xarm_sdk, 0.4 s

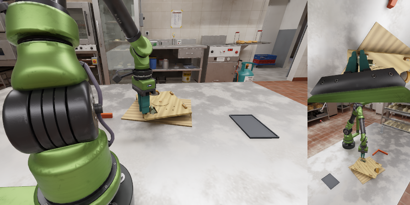R 313 -98 58, 0 0 -100, 88 48 -1, 11. Camera -174 -122 314, 90 -2 -43, -3 -100 -1
arm.set_servo_cartesian([313.3, -98.3, 58.0, -179.7, 0.1, 118.4])
arm.set_gripper_position(101)

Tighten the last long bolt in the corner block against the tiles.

arm.set_servo_cartesian([311.4, -100.9, 58.1, -179.7, 0.1, 154.2])
